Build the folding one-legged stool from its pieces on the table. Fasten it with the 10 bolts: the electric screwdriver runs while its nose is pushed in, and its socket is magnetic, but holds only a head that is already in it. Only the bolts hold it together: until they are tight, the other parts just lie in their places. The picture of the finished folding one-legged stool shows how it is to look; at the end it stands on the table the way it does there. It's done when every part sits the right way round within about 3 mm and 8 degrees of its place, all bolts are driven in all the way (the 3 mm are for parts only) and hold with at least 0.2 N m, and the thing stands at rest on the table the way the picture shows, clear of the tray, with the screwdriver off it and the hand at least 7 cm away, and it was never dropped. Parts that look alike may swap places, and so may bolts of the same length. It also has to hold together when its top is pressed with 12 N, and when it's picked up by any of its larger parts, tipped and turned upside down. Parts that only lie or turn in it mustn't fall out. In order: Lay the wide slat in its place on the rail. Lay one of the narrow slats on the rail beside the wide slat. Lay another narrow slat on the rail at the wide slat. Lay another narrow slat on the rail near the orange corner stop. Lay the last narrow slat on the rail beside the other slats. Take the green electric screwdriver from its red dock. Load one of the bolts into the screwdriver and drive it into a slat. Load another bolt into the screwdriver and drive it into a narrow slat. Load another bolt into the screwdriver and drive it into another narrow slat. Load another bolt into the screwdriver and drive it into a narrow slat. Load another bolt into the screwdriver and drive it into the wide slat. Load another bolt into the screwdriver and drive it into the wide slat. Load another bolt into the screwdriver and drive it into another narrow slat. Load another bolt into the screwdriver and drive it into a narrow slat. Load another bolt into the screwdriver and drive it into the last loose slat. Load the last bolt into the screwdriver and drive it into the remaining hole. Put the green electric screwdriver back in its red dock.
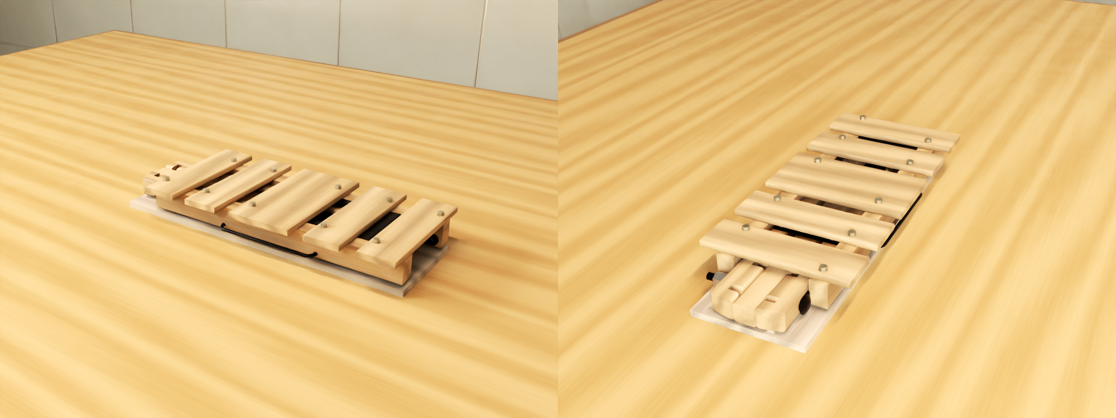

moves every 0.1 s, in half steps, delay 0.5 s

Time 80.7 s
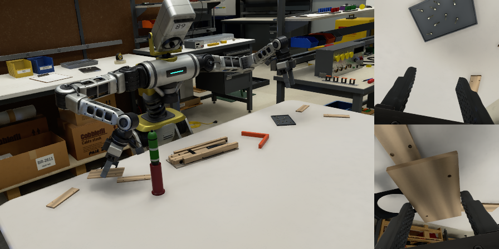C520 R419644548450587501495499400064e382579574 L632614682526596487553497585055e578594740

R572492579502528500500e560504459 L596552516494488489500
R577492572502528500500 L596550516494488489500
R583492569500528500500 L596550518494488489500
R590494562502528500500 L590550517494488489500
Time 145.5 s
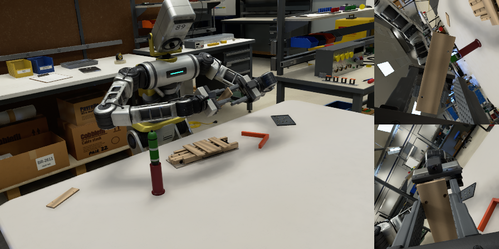C520 R536592591577500564545570445035e422596557 L537598599414519453545571446050e582616691

hold
hold
L500500500500498500460
L500500500500498500460
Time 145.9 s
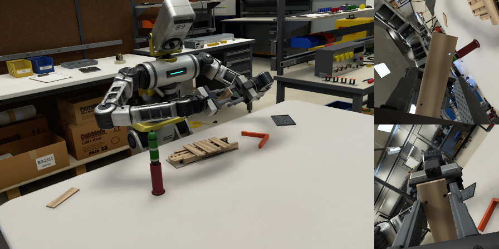C520 R536592591577500564545570445035e422596557 L533598596415522453548570447050e582616688

L500502500500500500465
hold
hold
hold
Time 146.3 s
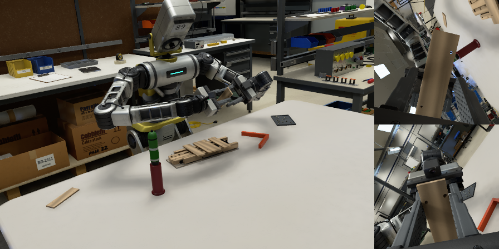C520 R536592591577500564545570445035e422596557 L533598595415522452548570447035e581616687

hold
hold
hold
hold
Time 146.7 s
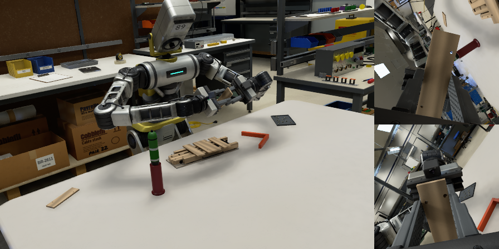C520 R536592591577500564545570445035e422596557 L533598595415522452548570447034e581616687

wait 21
R500498500500500500517
hold
hold
L500498500
R493502495
R477504482
R456508471496500501500 L505500505502500500500
R436514468486500500500 L517502517504498497500e510488521
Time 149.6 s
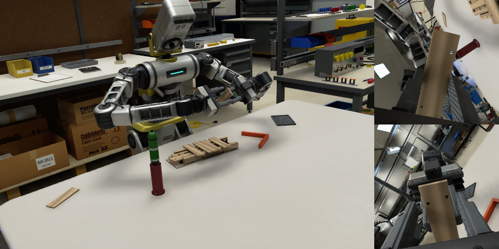C520 R536592591577500564545570445052e422596557 L533599595415522452548570447034e581616687

R420522471476498502500 L526508524509496494500
R411528477468496501500 L522520521518494489500
R407532479464494502500 L510530512526492483500
R405534480462494503500 L504534510529490481500
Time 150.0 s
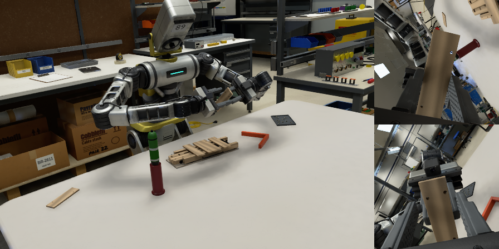C520 R530593586577502563545569443052e417595558 L533598596415523453548570448034e582616688

R403536480462496503504 L501536508529488481500
R403538480462496503500 L501536506529488481500
R406538482462496504500 L501536504529490483500
R408536481462494504500 L501536506529490483500
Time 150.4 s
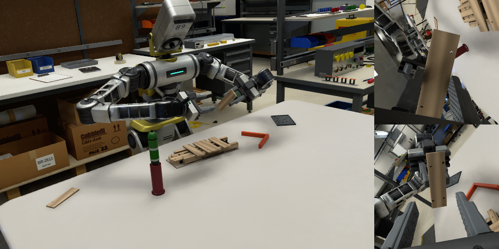C520 R511599581576518563546555430052e401590562 L537603600420537453557572461034e585611692

R405536480462494503500 L501534508529490481500
R403536476462494504500 L501534508529490481500
R402536472463492506500 L501534508529490481500
R403534468463490506500e461474555 L501534508529488481500
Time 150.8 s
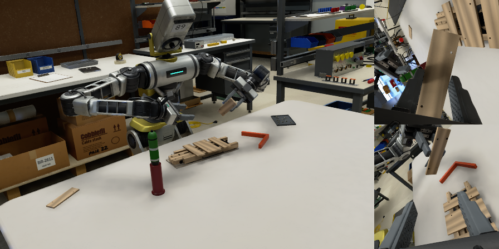C520 R493606578574534558546537419056e385583572 L537610601429555456568570479034e587606692

R401534464465490508500 L502532510529488481500e503476473
R400532462466488512500e472482548 L502532510529490481500
R401532458466486514500 L504530510529490481500
R403538456470486513500 L502534510529490483500
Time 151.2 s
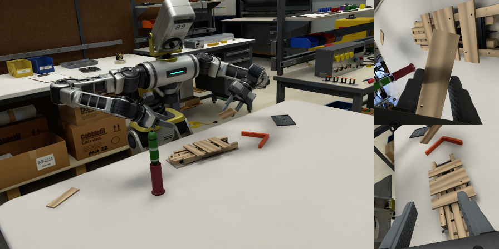C520 R469614572570554548550512414056e373575584 L538618603443575466579561502034e588602688

R404540452472486515500 L502528510529490481500
R404538448473484519500 L502528510529490481500
R405536443473482521500 L500528510529488481500
R407534441473482523500 L500530512529488481500
